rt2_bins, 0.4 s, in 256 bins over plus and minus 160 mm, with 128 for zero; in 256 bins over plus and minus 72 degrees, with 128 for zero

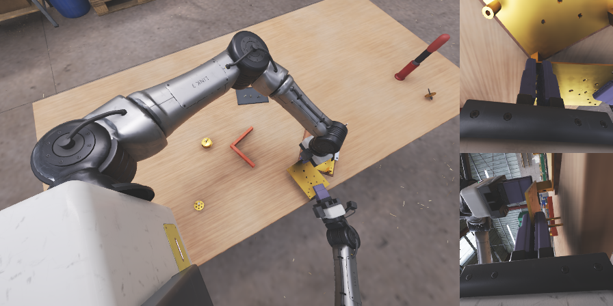R 532 11 39, 17 98 1, 0 1 -100, 3. L 557 125 57, 0 0 -100, -3 -100 0, 6. Base. Head 62 68. Camera 186 50 701, 17 33 -93, 88 -47 0

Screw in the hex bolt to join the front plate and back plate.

0 128 128 128 128 128 128 254 127 128 128 128 128 96 222 128 128 128 128 128
